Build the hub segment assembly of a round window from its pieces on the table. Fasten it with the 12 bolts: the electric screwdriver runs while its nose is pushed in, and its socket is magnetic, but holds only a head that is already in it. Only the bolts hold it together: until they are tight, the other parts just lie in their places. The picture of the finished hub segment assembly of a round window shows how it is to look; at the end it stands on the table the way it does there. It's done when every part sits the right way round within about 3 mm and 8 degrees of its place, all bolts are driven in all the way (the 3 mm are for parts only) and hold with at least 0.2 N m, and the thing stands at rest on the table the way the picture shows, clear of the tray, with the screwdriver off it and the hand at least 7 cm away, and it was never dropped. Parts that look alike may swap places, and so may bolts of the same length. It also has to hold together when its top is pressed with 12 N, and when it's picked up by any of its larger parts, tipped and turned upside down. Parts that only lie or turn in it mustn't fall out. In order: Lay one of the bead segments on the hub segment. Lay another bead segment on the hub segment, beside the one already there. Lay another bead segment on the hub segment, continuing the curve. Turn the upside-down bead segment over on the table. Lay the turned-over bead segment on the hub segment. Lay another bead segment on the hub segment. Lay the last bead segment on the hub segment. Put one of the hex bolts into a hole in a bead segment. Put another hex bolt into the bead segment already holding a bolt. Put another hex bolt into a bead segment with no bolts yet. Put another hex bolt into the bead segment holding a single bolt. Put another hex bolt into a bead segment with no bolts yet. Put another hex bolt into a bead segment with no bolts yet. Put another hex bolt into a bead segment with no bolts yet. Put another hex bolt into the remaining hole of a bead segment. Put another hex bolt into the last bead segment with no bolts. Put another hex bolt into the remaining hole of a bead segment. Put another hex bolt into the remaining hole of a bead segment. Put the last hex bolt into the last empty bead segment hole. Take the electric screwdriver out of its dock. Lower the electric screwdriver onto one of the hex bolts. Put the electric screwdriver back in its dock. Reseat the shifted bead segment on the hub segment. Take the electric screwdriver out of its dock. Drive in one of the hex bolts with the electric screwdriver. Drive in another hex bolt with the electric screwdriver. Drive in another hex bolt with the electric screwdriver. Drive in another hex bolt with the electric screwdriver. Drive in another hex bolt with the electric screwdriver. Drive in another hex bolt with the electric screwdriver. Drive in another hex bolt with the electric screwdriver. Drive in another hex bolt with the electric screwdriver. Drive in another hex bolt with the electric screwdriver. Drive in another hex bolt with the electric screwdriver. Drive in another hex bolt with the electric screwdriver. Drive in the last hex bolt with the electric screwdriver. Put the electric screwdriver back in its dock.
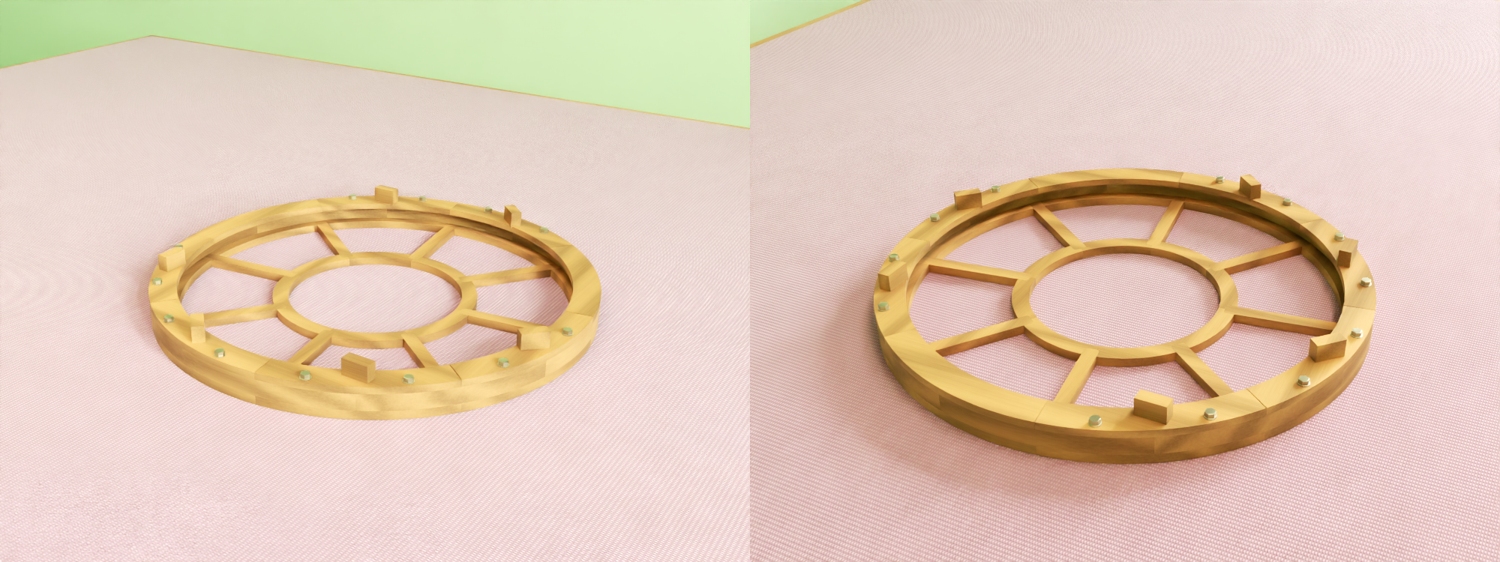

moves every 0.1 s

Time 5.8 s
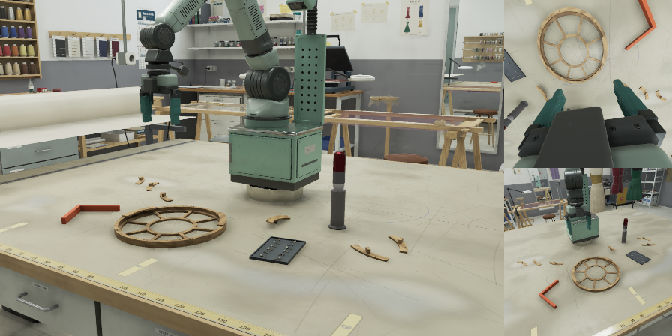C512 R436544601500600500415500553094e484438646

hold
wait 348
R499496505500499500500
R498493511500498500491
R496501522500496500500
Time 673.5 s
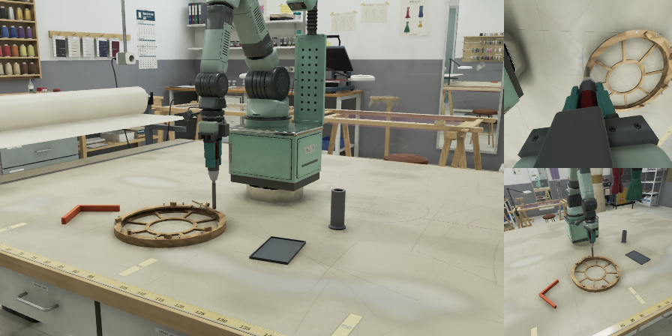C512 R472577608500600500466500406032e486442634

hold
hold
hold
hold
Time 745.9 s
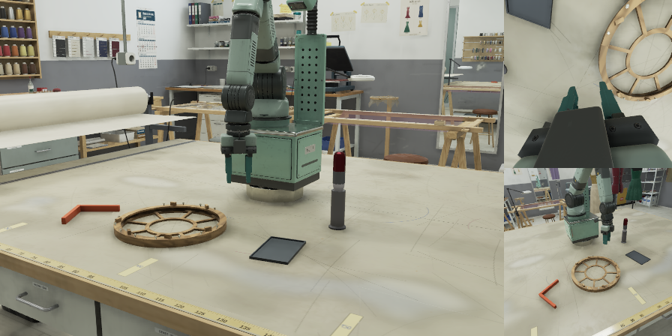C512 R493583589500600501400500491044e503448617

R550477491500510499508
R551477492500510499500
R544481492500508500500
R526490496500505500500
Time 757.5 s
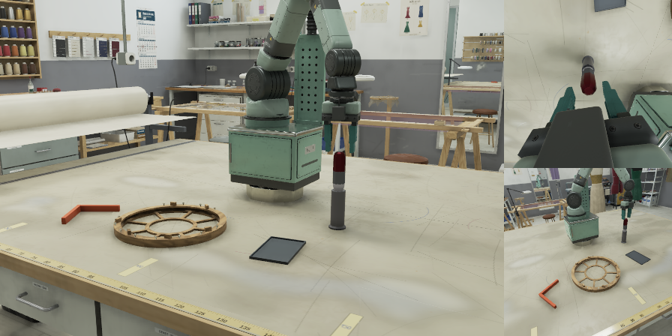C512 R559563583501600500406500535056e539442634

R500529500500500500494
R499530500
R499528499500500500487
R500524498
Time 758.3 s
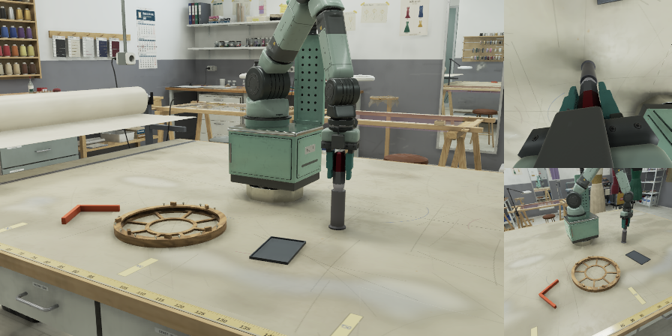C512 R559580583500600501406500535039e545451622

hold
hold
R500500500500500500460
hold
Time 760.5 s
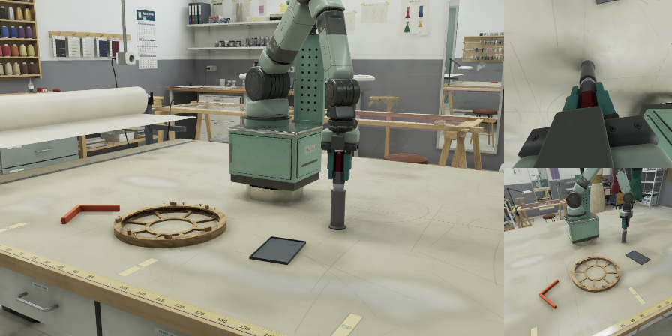C512 R559581583500600501406500535032e545451622

R501490500
R500484501
R500480501
R500471501
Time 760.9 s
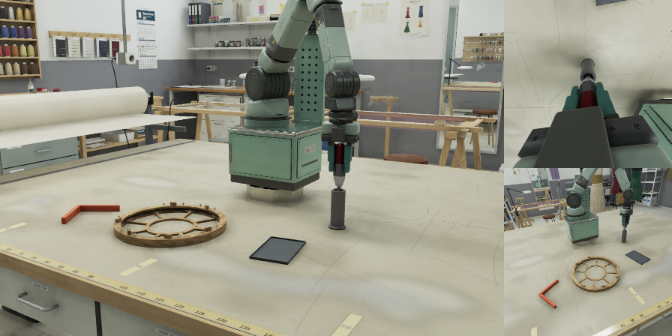C512 R559574584500600501406500535032e543448625

R500461501
R500456501
R500456500
R495464500e481485519
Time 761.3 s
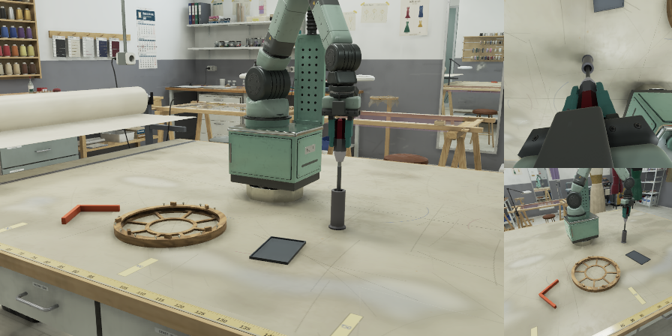C512 R559556584500600500406500535032e538440636

R488476502
R472486503
R458495505
R448501505
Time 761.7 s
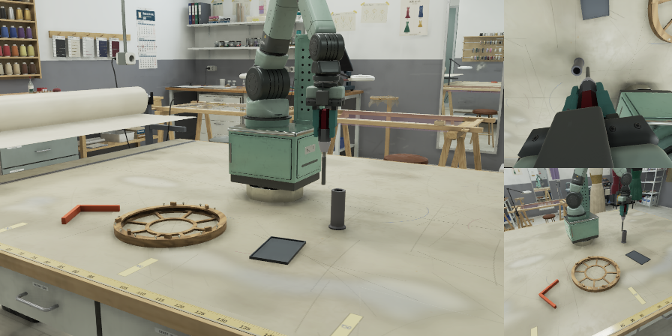C512 R546552586501600500406500535032e530436641

R446505505
R445507504
R443507504
R445508504
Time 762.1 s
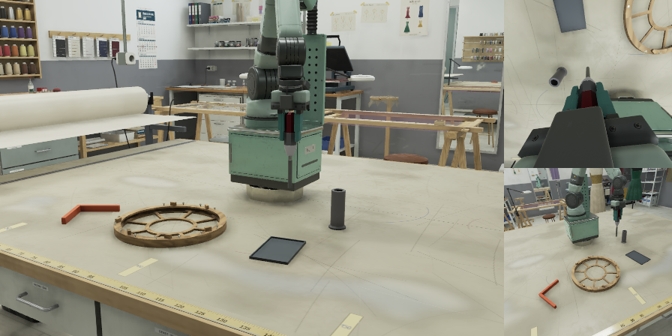C512 R523555588501600501406500535032e521435641

R445509506500500501500
R445509508
R445509511
R445509513
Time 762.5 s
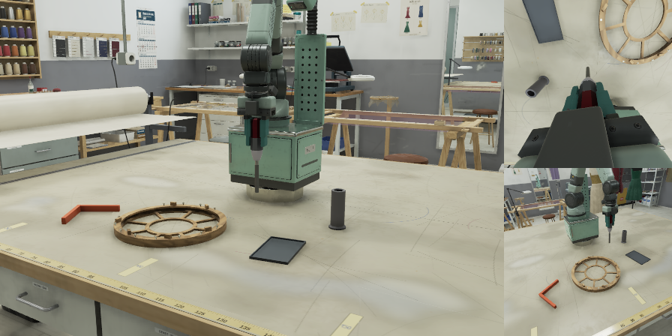C512 R500559591500600500406500535032e514435639

R445509516
R448509521
R453509526
R459514527
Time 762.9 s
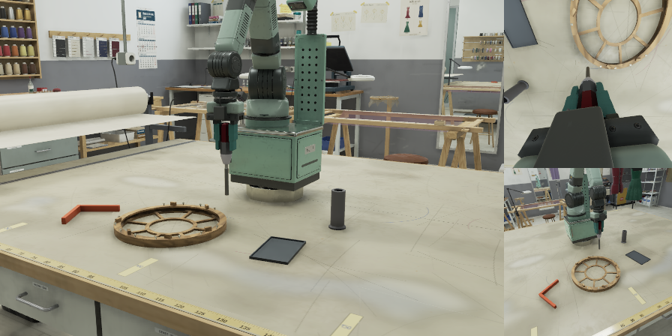C512 R479563601500600500406500535032e504436638

R466520523500500501500
R478521515
R489519507
R497511501
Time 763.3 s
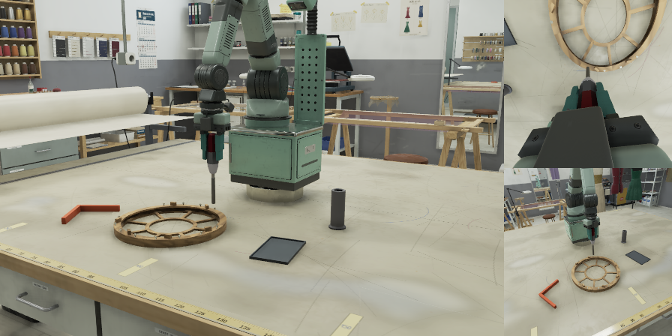C512 R471572606499600500406499535032e496439633

hold
R500500500
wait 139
R501500501
R501501503
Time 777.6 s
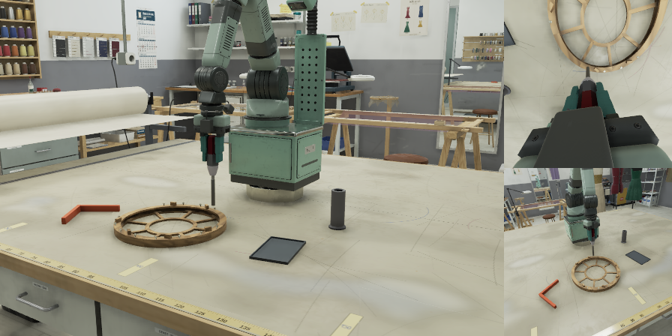C512 R471573606499600500406499535032e495440632

R502501505
R502501505
R501501503
R500501502500500499500
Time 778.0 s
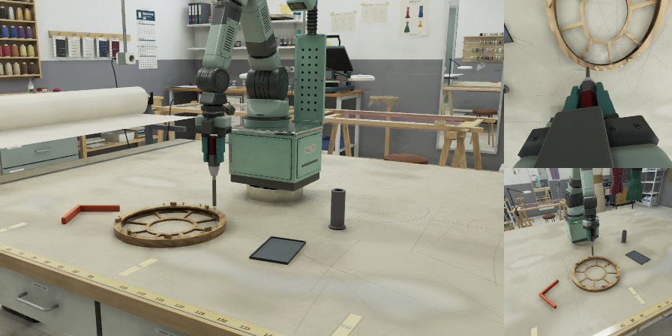C512 R472574608499600500406499535032e494440632

R500501501
R501501500
R501501500
R500501500
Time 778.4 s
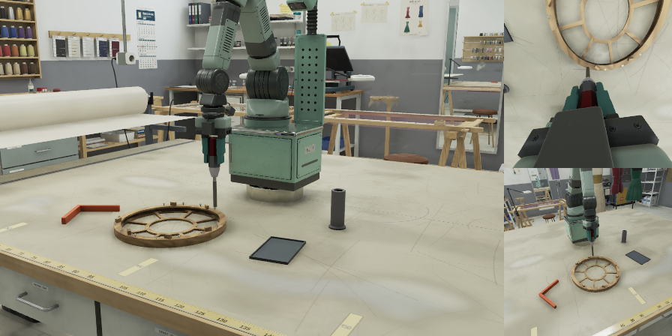C512 R472574608500600500406500535032e493441632

hold
R499500500
R499500500
hold
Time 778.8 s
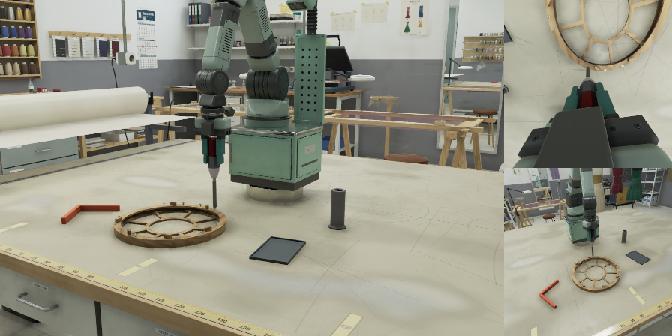C512 R472575608500600500406500535032e493441632

R500501499
hold
hold
hold
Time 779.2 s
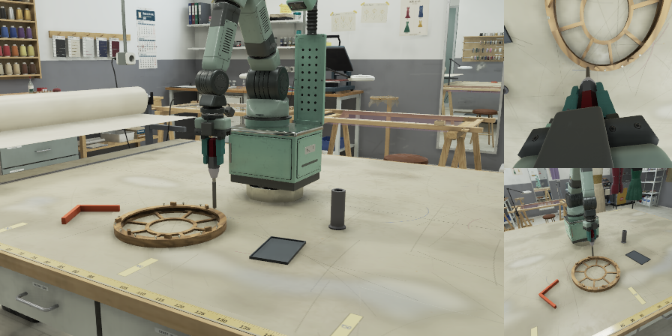C512 R472575608500600500406500535032e493441631

hold
hold
hold
hold
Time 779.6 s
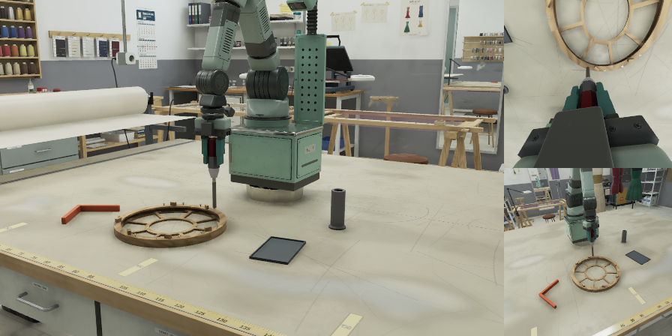C512 R472575608500600500406500535032e493441631

hold
hold
hold
hold
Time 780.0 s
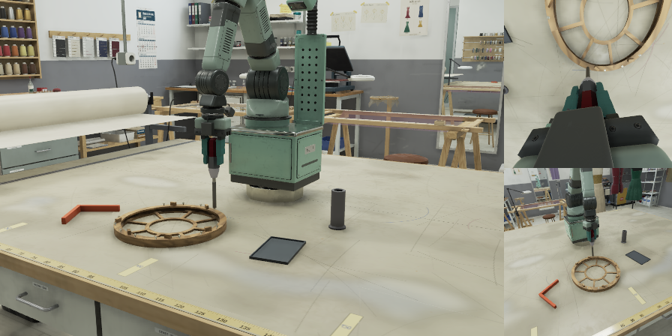C512 R472575608500600500406500535032e493441631

hold
hold
hold
hold
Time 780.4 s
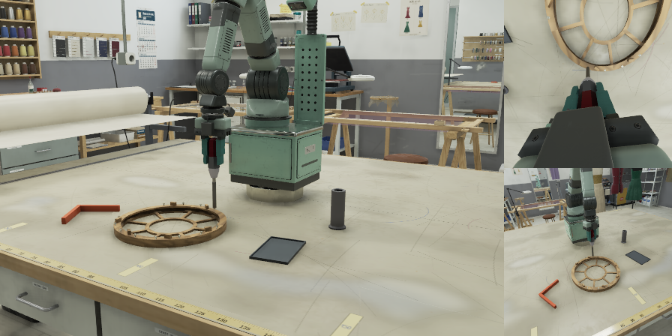C512 R472575608500600500406500535032e493441631

hold
hold
hold
hold
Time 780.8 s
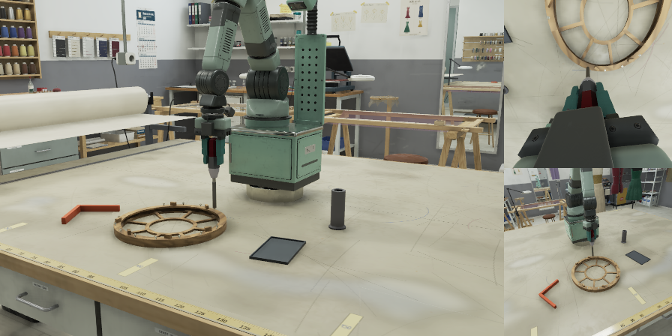C512 R472575608500600500406500535032e493441631

hold
hold
hold
hold
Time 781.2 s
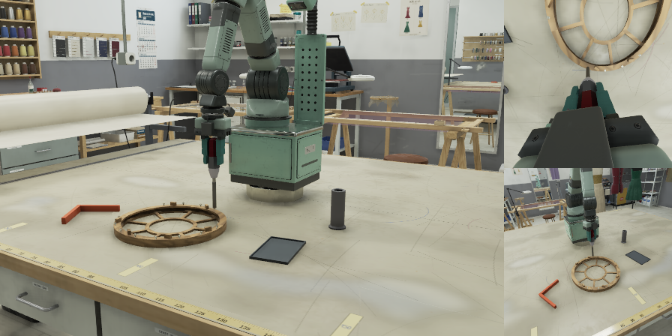C512 R472575608500600500406500535032e493441631

hold
hold
hold
hold
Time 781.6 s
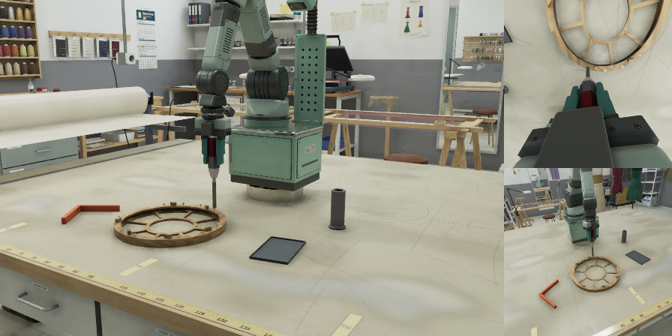C512 R472575608500600500406500535032e493441631

hold
hold
hold
hold
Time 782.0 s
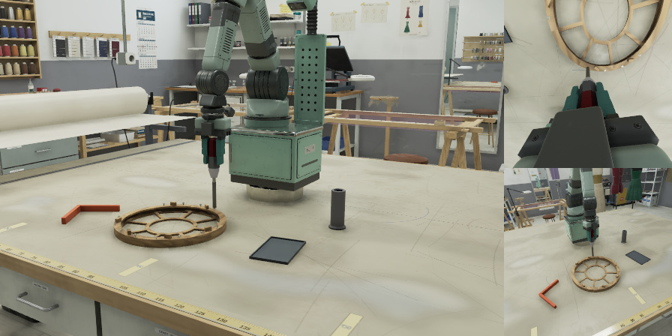C512 R472575608500600500406500535032e493441631

hold
hold
hold
hold
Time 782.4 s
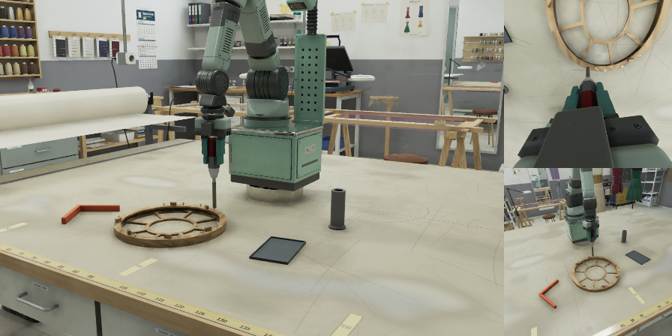C512 R472575608500600500406500535032e493441631

hold
hold
hold
hold
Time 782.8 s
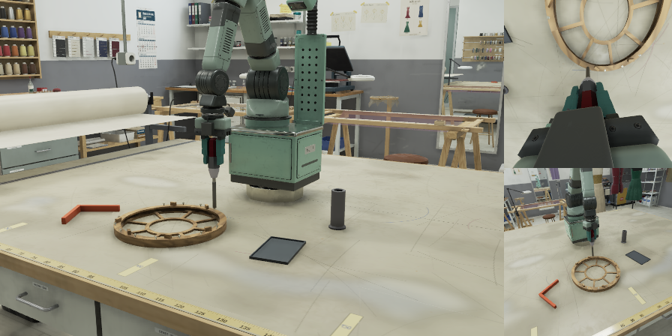C512 R472575608500600500406500535032e493441631

hold
hold
hold
hold
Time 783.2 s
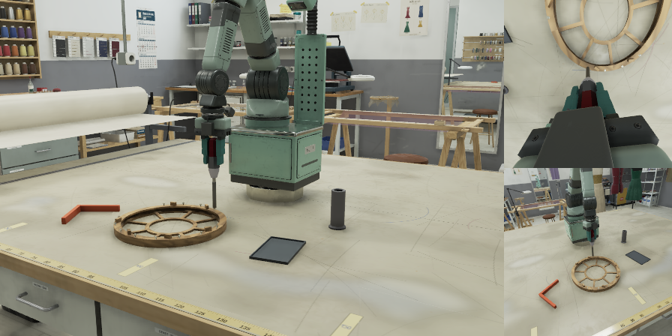C512 R472575608500600500406500535032e493441631

hold
hold
hold
hold
hold
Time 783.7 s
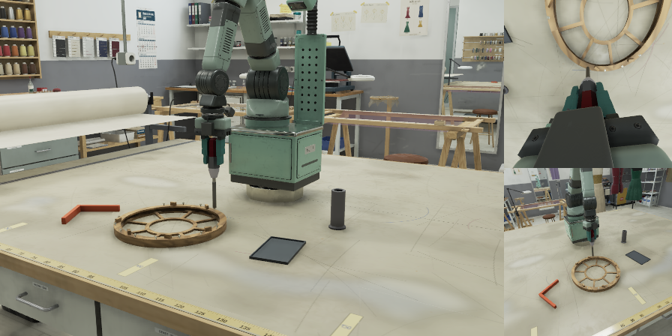C512 R472575608500600500406500535032e493441631

hold
hold
hold
hold
hold
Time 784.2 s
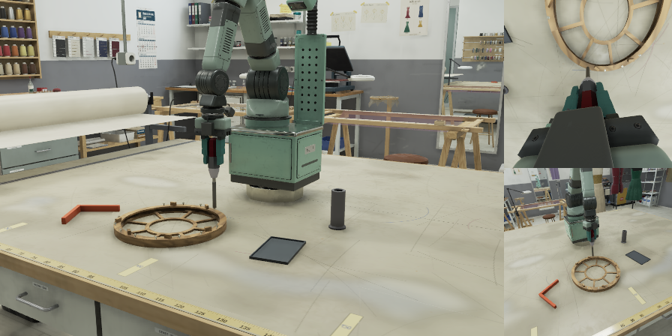C512 R472575608500600500406500535032e493441631

hold
hold
hold
hold
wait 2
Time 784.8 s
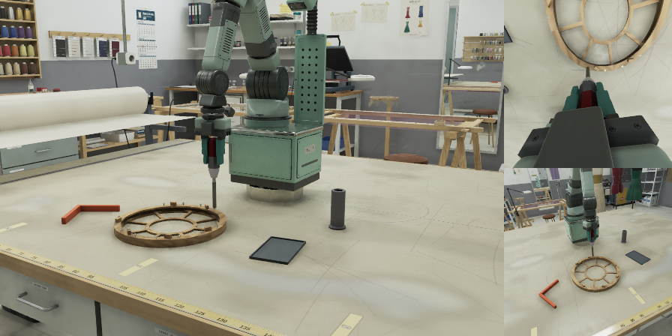C512 R472575608500600500406500535032e493441631

hold
hold
hold
hold
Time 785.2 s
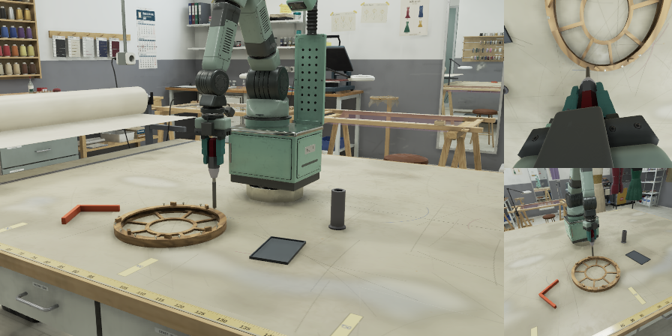C512 R472575608500600500406500535032e493441631

hold
hold
hold
hold
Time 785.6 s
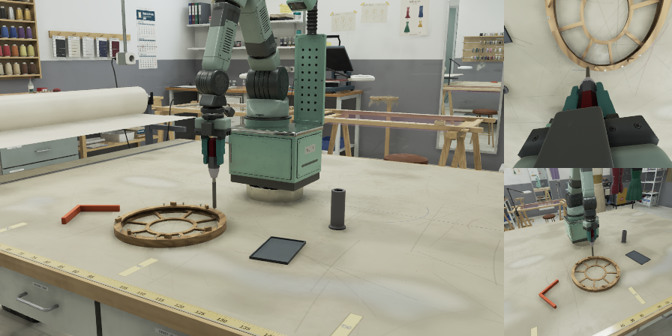C512 R472575608500600500406500535032e493441631

hold
hold
hold
hold
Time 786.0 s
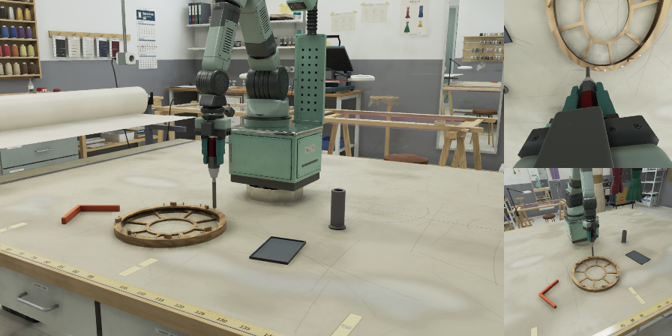C512 R472575608500600500406500535032e493441631

hold
hold
hold
hold
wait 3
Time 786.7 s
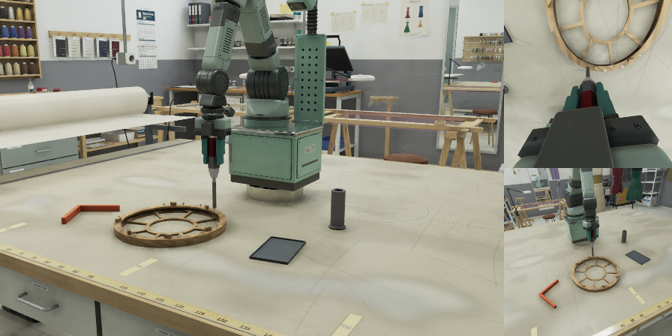C512 R472575608500600500406500535032e493441631

hold
hold
hold
hold
hold
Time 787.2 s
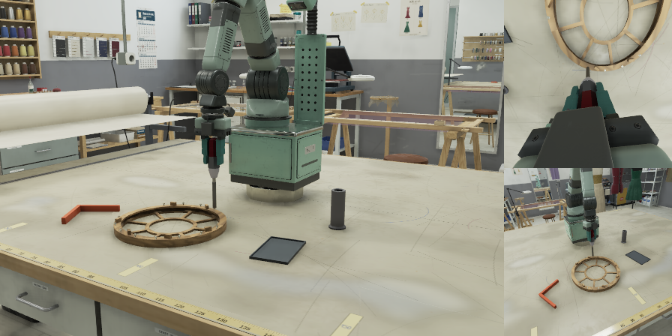C512 R472575608500600500406500535032e493441631

hold
hold
hold
hold
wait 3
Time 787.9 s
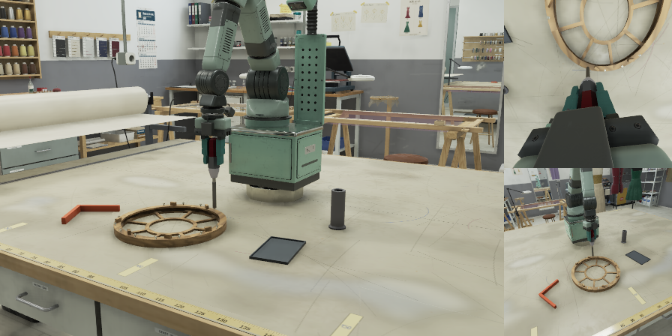C512 R472575608500600500406500535032e493441631

hold
hold
hold
hold
